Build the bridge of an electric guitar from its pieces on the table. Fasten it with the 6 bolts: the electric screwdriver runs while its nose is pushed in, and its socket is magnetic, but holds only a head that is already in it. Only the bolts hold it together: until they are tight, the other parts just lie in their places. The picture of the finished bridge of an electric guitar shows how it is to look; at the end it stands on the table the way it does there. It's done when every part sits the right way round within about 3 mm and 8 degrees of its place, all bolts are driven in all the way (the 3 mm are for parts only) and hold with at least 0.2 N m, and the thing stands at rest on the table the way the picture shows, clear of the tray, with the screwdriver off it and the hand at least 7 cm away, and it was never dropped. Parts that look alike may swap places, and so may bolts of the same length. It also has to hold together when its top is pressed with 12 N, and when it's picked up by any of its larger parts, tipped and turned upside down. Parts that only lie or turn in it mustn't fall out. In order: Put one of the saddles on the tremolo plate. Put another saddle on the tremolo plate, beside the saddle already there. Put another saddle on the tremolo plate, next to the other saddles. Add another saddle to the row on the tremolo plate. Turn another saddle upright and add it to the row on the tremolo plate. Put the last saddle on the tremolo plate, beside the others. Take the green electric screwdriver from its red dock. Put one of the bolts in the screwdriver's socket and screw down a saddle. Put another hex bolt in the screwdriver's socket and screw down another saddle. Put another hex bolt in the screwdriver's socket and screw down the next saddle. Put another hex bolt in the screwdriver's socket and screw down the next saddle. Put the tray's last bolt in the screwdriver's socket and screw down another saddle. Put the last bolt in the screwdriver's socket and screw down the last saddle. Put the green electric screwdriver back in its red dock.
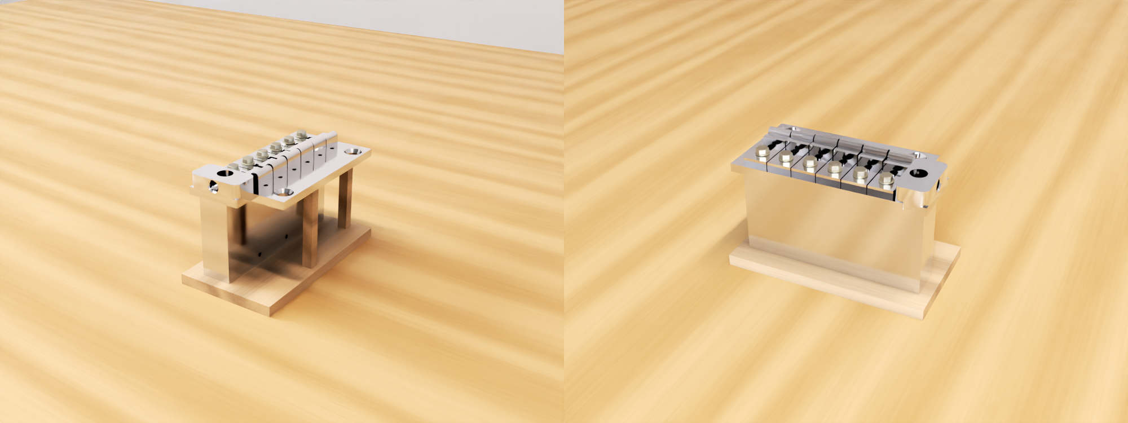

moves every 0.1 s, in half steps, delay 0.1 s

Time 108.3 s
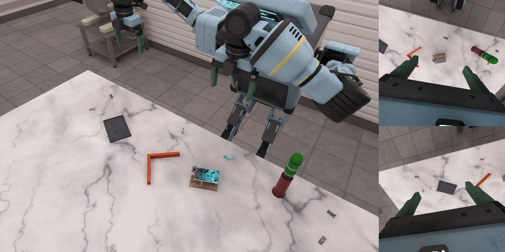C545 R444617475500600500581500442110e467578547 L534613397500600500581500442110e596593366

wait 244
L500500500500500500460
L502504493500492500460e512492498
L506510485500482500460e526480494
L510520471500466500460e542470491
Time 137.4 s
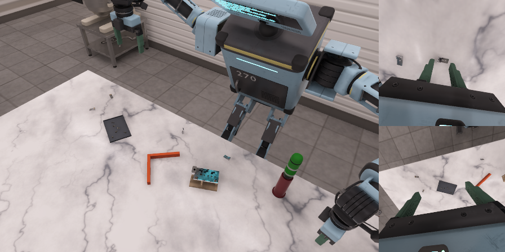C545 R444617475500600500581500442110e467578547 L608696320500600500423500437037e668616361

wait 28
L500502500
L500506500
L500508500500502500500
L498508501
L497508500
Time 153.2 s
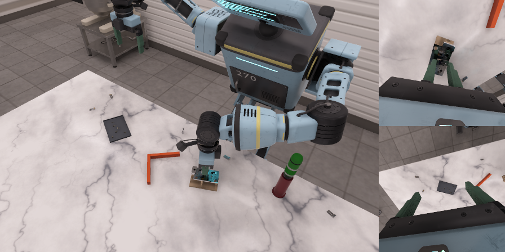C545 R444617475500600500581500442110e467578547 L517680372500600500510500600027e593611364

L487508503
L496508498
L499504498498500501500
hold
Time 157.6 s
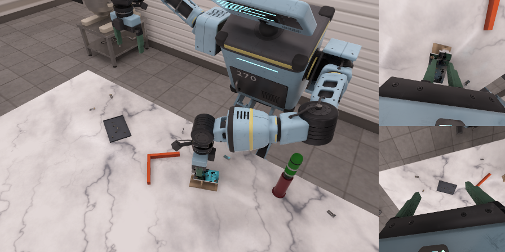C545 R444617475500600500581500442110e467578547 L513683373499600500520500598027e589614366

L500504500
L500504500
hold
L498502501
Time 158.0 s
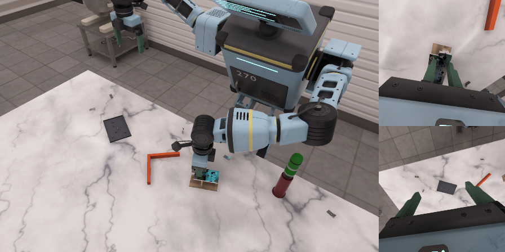C545 R444617475500600500581500442110e467578547 L513684373499600500520500598027e589615366

L500504500
hold
L500502500
L500502500
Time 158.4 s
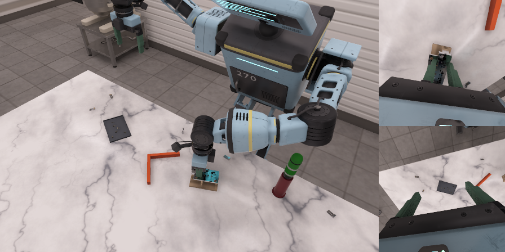C545 R444617475500600500581500442110e467578547 L513685373499600500520500598027e588615366

hold
L500500500
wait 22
L500500497500500500514
L500500497500500500508
hold
hold
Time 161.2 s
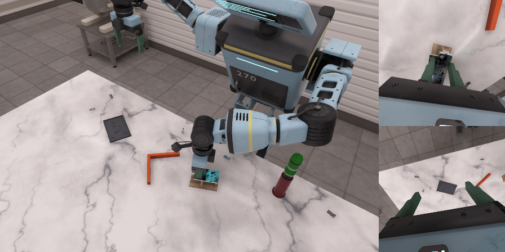C545 R444617475500600500581500442110e467578547 L513685373499600500520500598035e589615366

L500498500
L500494500
L500490500
L500488500
L500488500
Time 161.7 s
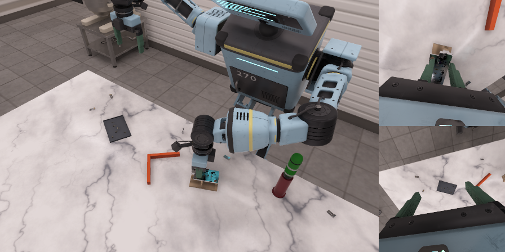C545 R444617475500600500581500442110e467578547 L513684373499600500520500598035e589615366

L500492500
L500496500
L500498500
hold
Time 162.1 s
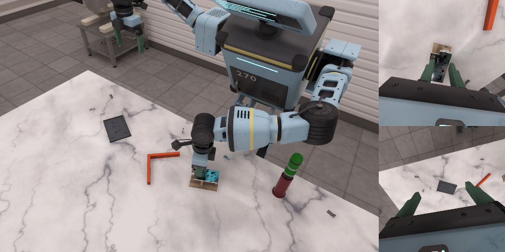C545 R444617475500600500581500442110e467578547 L513682373499600500520500598035e589614366

hold
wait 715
R497500503
R491502505497504500500
R484504508496508498500
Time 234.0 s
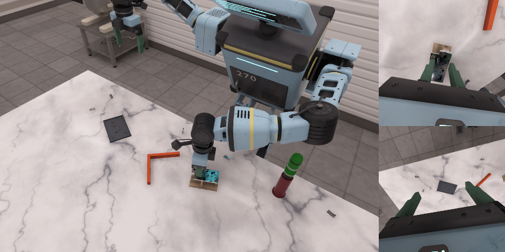C545 R443617475500600500581500441110e467578547 L513682373499600500520500598035e589614366

R477506513495510497500e500512513
R470508517493514498500
R464512522490516498500e501522520
R458516527489518496500
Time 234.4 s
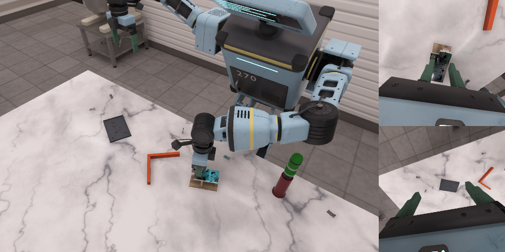C545 R439618478501600496576496436110e467582550 L513682373499600500520500598035e589614366

R451520532491522495500e498532523
R447528533489524493500
R447536533489524493500e495542519
R446546535489524493500
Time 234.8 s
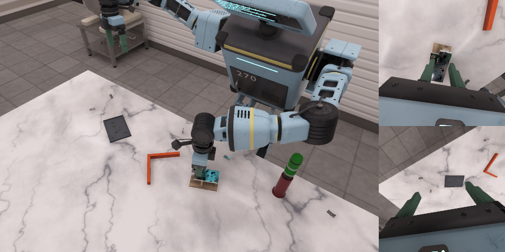C545 R427624485505599485563486424110e466589554 L513682373499600500520500598035e589614366

R444552533490524490500e491548515
R445560530490524490500
R448570528492524491500e488554505
R452578521494524489500e485562497
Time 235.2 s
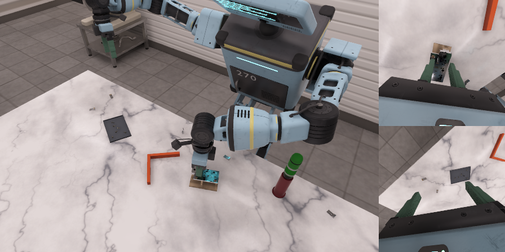C545 R415636492508597476547475415110e464599558 L513682373499600500520500598035e589613366

R456580513495522488500e484558490
R458584506497520490500 L500498500
R463586496500518490500
R467586488502514490500e476556468
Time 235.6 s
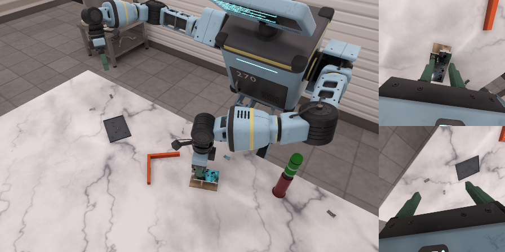C545 R405654495512595472530469410110e461612556 L513682373499600500520500598035e589614366

R469584481504512492500e477550462
R472578476505510493500e478536458
R476570471507508496500e477532454
R476560468510506500500e478524451
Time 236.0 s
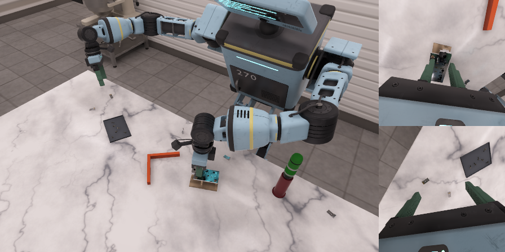C545 R399671490516595473521470407110e456622547 L513682373499600500520500598035e589613366

R478554467513504500500
R478542467513502503500e482510447
R479534468512502505500
R476522471514502507500e486496452
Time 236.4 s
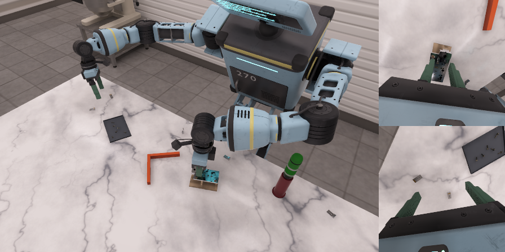C545 R395681484516597480518477404110e452627536 L513682373499600500520500598035e589613366

R476518473514502507500
R474506475512500508500e489490455
R475502479510500510500
R476494483512500511500e494486464
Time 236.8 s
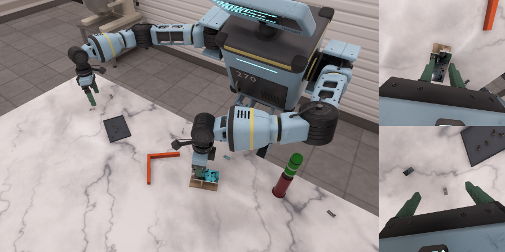C545 R389685477510599490519488402110e449626525 L513682373499600500520500598035e589614366

R479492487510500510500
R480490488508500509500
R482492491506500508500e498488478
R486490493505500506500
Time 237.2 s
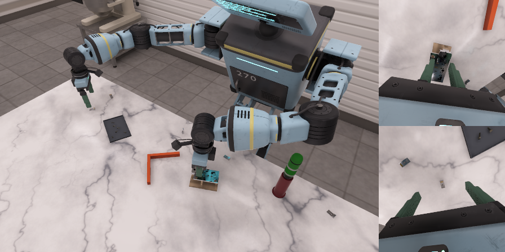C545 R384683475503600497519496402110e448624518 L513682373499600500520500598035e589614366

R491492495504500505500
R496496498503500503500
R497498500
hold
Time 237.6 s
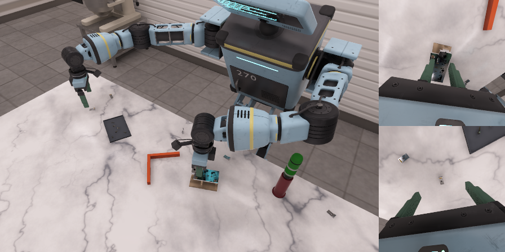C545 R383682474500600499519499402110e447622515 L513682373499600500520500598035e589613366

hold
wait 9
R500504500500500500460 L500498500
R500516500502500499460 L500494500
R499532498502500499460 L503486500503500500505
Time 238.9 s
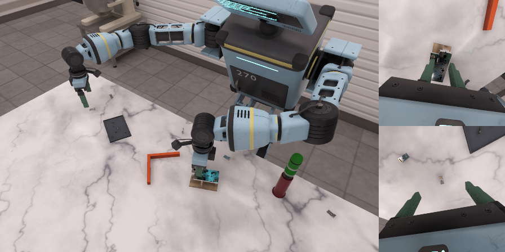C545 R382682474500600499519499402110e447622515 L513682373499600500520500598035e589613366

R500548500500500500460 L505470503508502504500
R501552502500500500460 L508452504518502509500
R500540500501500502460 L514430504530502517500
R499526498501500502473 L518414503540502524500
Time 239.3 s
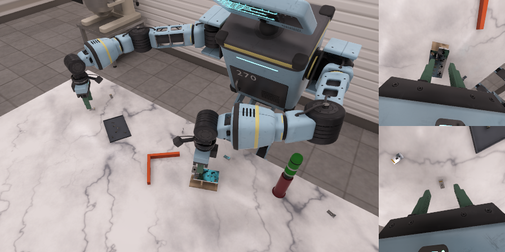C545 R382691474501600500519500402050e448626513 L514675374496600507521494598035e592611364

R499512498500500500500 L524402504548502527500
R500504500 L528400506553504529500
L526398507554504531500
L522398508555504532500
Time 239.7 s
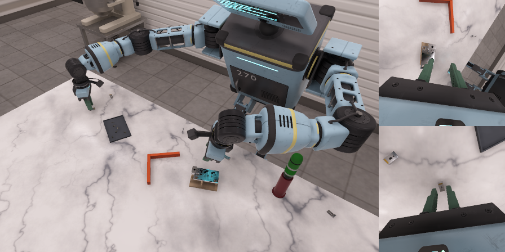C545 R382695474500600500519500402023e448628512 L519655375477589539526467591040e608612357

L521398506555502532500
L521398503555502532500
L522398505555502532500
L522402505551502531500e529530494
